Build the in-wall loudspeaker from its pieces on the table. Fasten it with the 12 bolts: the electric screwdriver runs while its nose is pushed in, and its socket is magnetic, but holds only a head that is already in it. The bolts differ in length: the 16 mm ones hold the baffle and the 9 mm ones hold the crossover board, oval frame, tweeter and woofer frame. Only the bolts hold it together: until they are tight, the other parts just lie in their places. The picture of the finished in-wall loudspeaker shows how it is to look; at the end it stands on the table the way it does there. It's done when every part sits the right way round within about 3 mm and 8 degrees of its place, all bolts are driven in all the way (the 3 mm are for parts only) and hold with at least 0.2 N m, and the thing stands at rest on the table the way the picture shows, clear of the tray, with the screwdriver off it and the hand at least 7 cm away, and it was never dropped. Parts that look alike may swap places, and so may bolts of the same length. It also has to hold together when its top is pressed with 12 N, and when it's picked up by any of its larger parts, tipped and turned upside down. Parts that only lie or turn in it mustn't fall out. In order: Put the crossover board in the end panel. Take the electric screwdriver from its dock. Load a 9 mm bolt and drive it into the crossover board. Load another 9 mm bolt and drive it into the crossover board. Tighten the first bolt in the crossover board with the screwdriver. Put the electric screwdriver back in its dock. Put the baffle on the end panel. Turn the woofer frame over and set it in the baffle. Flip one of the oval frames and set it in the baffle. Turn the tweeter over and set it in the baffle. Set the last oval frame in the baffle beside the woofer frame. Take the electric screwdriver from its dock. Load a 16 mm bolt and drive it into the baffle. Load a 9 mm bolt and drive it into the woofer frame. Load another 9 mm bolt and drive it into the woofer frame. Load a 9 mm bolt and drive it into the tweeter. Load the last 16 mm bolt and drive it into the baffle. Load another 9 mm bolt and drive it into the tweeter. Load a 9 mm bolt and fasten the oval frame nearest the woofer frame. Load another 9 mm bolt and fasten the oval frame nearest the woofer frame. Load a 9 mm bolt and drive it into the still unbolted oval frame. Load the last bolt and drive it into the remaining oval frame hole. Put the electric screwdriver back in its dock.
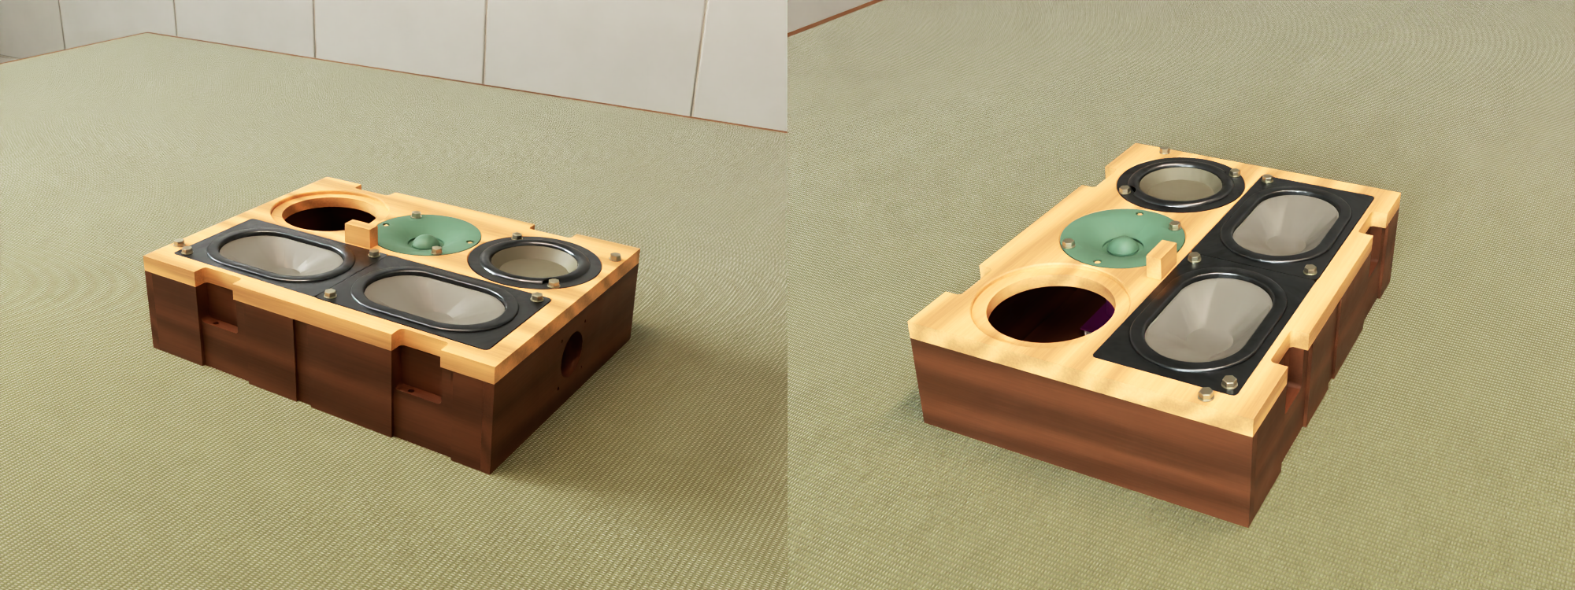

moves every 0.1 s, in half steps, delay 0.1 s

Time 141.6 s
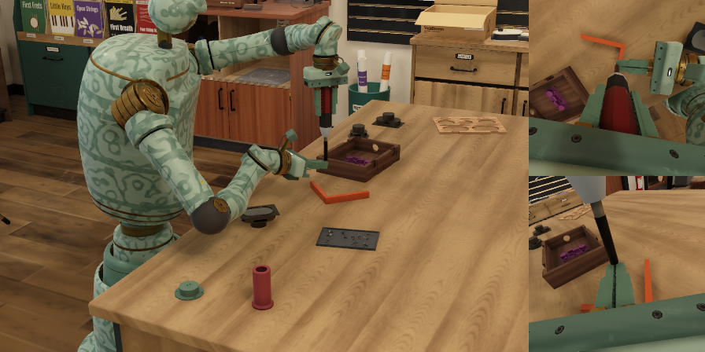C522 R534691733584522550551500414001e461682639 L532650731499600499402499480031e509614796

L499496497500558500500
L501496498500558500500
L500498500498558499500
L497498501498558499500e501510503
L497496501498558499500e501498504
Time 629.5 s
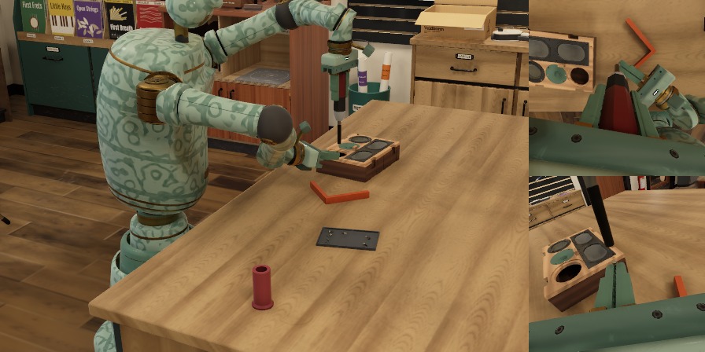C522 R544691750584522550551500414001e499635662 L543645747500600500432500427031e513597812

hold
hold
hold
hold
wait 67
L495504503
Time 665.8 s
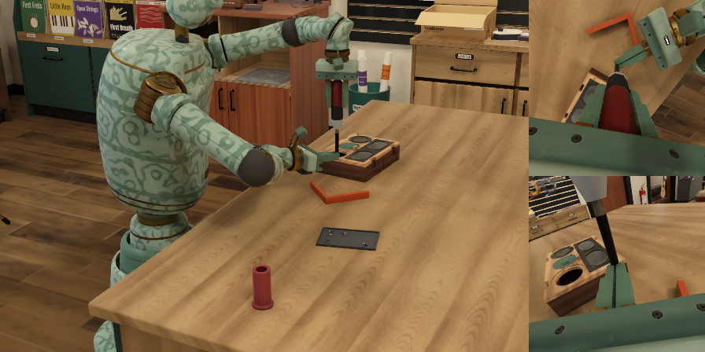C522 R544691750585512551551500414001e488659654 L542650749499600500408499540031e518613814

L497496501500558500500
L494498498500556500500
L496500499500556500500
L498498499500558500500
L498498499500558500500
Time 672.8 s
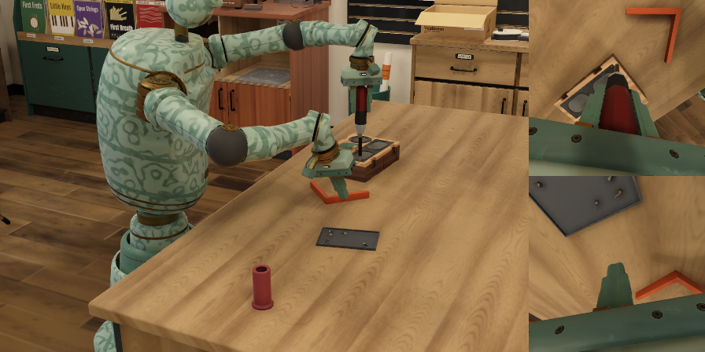C522 R546696689533594511418523552000e474636630 L560658760499600499400499496031e517614816

R501504439497576535500
R500514449495566528500
R500528462496548520500
R499538478498526512500
R499542491
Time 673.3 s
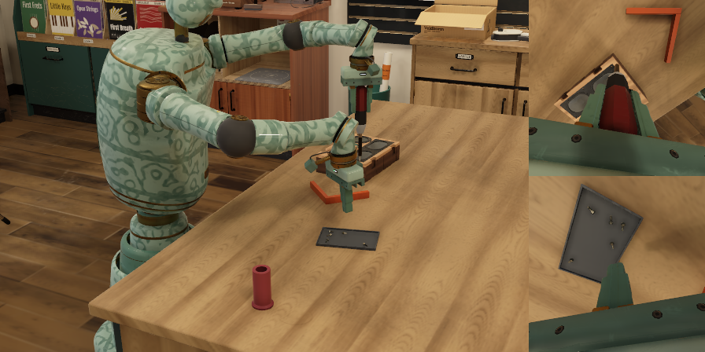C522 R547700673506600498459504591000e479633634 L560658760499600499400499496031e517614817

R499532497
R498516499
hold
hold
hold
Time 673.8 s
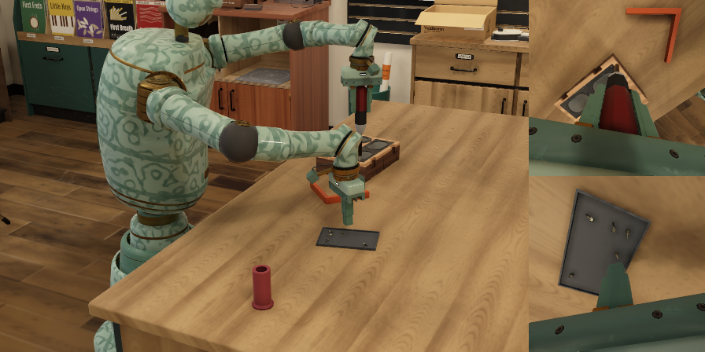C522 R547708672504600498463503593000e480636635 L560658760499600499400499496031e517614817

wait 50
R494504498499500502500 L497498503
R486510498499498504500 L497500508
R482512498498496506500 L497500508
R482512498498496506500 L496500505
R488512498499498504500 L497500501
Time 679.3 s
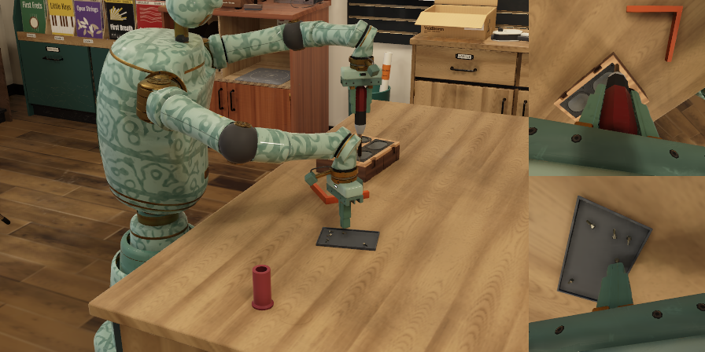C522 R544710671501600497461503592000e480637635 L559658761499600499400499496031e517614818

R494510498
R497510501 L498498499
R497510501 L497498501
R494506498 L497498501
R491502497
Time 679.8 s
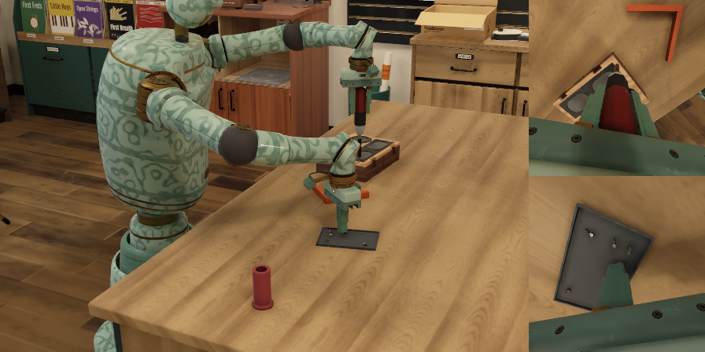C522 R543713671500600496461503592000e480638635 L559659762499600499400499496031e517614818

R487502496 L498500499
R487502496
R487502496 L498500499
R487502496 L498500499
R489498496e497490495
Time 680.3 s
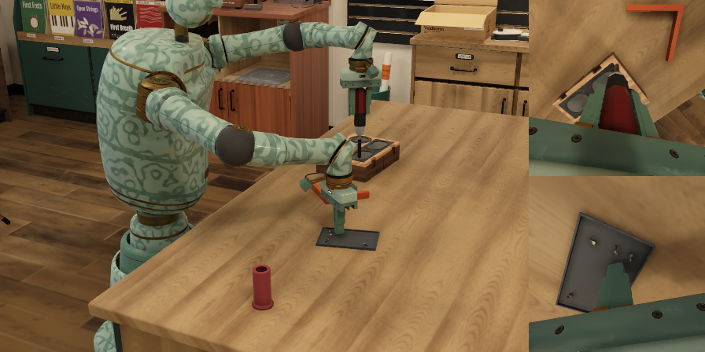C522 R541713670500600496461503592000e477638633 L559660762499600499400499496031e518615818

R492490497499500502514
R504482501500500500507 L499496502
R513478506501500496494
R518480508503500492500
R518482508503500492500
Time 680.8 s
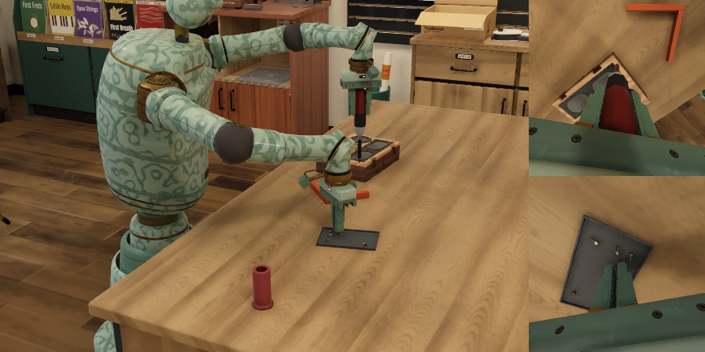C522 R541710670501600497461503592006e478635633 L559660762499600499400499496031e518615818

R513486506
hold
R500496500501500498500
hold
hold
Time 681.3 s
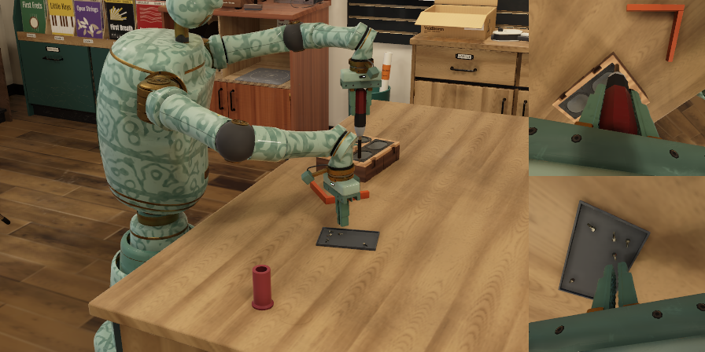C522 R544707671504600498461504592006e478635633 L559660762499600499400499496031e518615818

hold
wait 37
R497506501
R497518501
R498522499
R498518499
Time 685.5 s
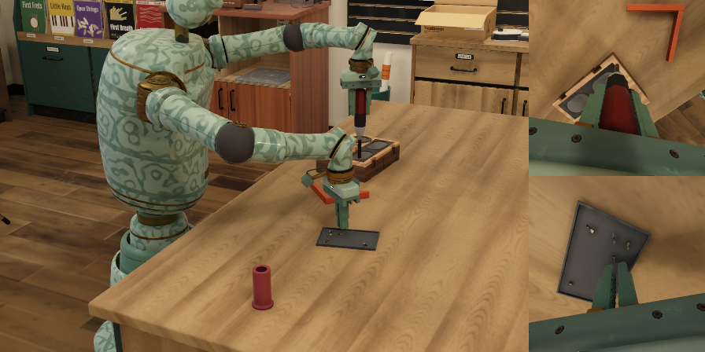C522 R544711671504600498461504592006e478636633 L559660762499600499400499496031e518615818

R498512499
R497508501
R497508501
R498508499
R498506499
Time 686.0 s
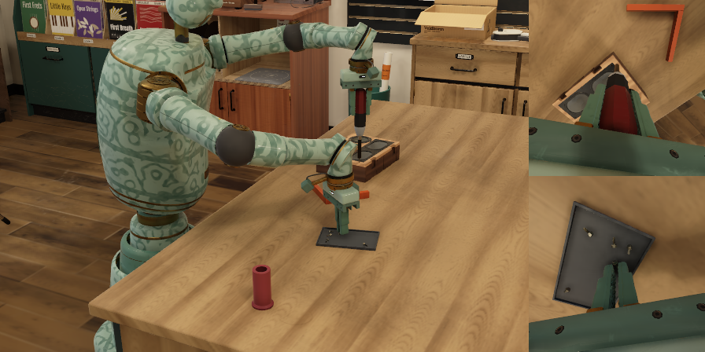C522 R544713671505600498461504592007e478638634 L559660762499600499400499496031e518615818

hold
hold
R498502499500500500497 L498496499
hold
hold
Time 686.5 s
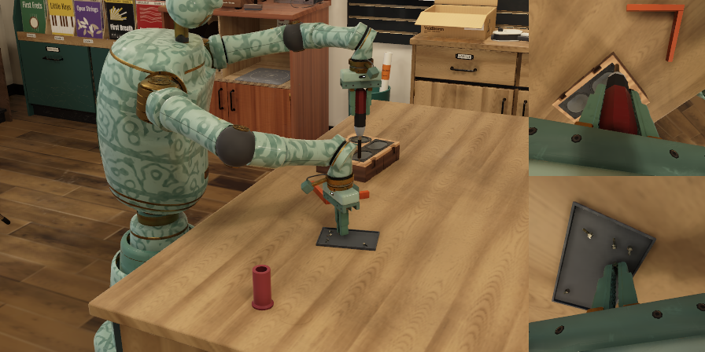C522 R544714671504600498461504592005e478638634 L559660762499600499400499496031e518615818

R498502499500500500507
hold
hold
R498502499500500500495
hold
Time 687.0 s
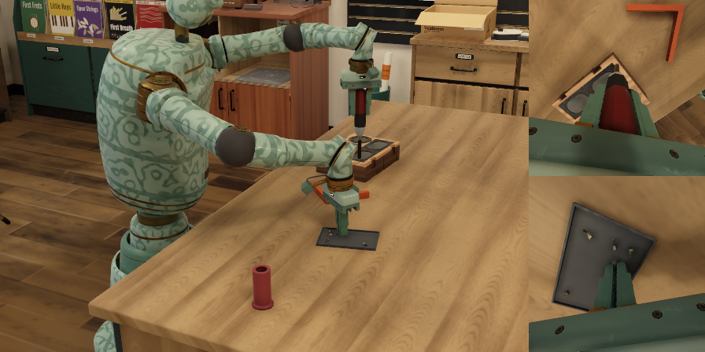C522 R544714671504600498461503592003e478638634 L559660762499600499400499496031e518615818

hold
hold
R500498500
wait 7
R498496499
R498480499 L497498501
R499460502 L497500501
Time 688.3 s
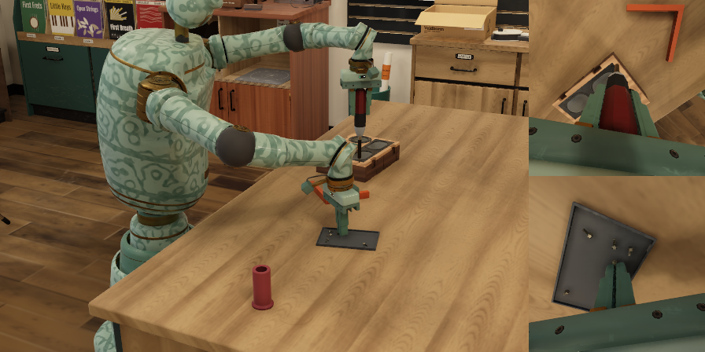C522 R544714671504600498461503592001e478638634 L559660762499600499400499496031e518615818

R501448511499490496500 L498502499
R501448522501478492500 L498504499
R500462538501456484500 L498506499
R503478554502436473500 L497506501
R503488560502426469500 L497508501
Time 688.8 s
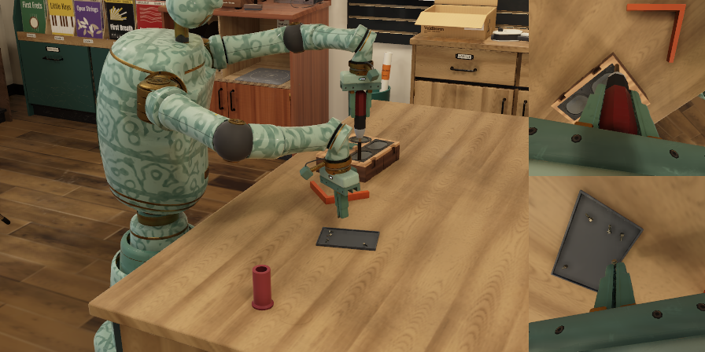C522 R544702678514599501440508580001e476635632 L559662762499600500400499496031e518616819

R503490562499426466500 L497512501
R504490565495426465500 L500512500
R503490566492426461500 L500510500
R503490566488428460500e498514499 L498510499
R504490565485430457500
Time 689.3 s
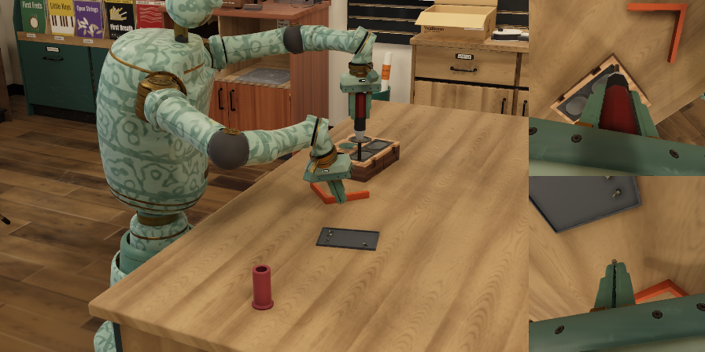C522 R545699697540590515410536524001e474640631 L559663762499600499400499496031e518617819

R504490565481434456500
R504490565477436455500
R502488564473438453500
R502488564470440450500
R500488565468442449500
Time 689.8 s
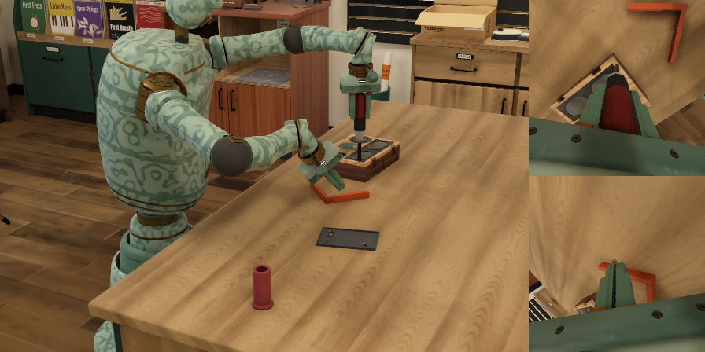C522 R544696713560575528432566468001e476644633 L559663762500600499400499496031e518617819

R500486563466446449500 L497508501
R502486564465450446500
R502488564461454445500 L499508502
R502486564458456442500e527516534 L500508500
R502486564456460441500
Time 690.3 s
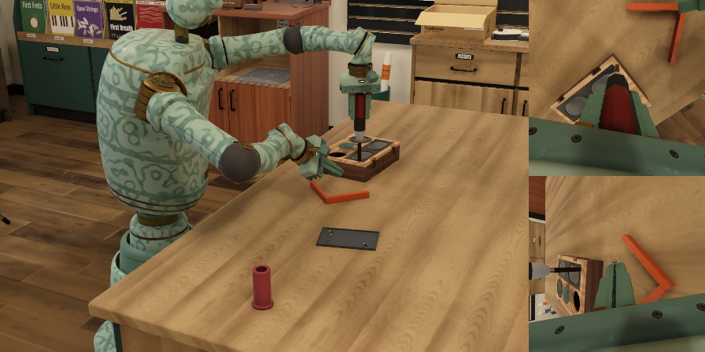C522 R543694732576551541500562422001e482651641 L559663762499600499400499496031e518617819

R502486564454464443500 L498508499
R500486563452470442500
R500486557456474443500 L497510501
R499488548462478449500
R498492531475486468500
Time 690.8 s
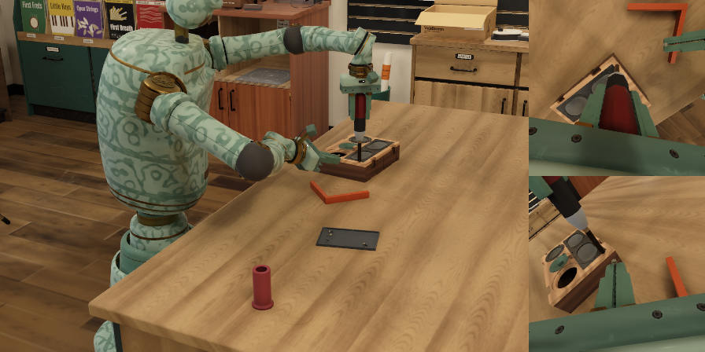C522 R544691747583527548547511412001e489654652 L559664762500600499400500496031e518617819

R499498515491494489500
L500510500
hold
R500500500500500500500
hold
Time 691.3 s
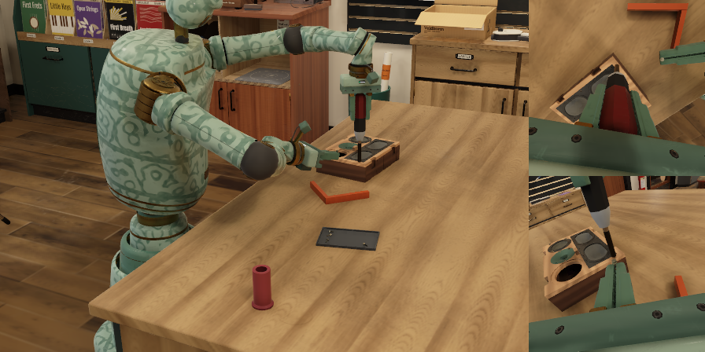C522 R544691750584522550551500414001e490654654 L559664762499600499400499496031e518618819

L498510499
hold
hold
hold
hold
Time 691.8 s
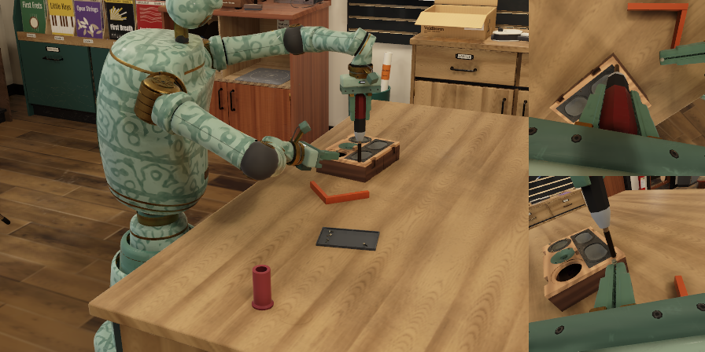C522 R544691750584522550551500414001e490655654 L559664762499600499400499496031e518618819

L498510499
hold
hold
L500510500
hold
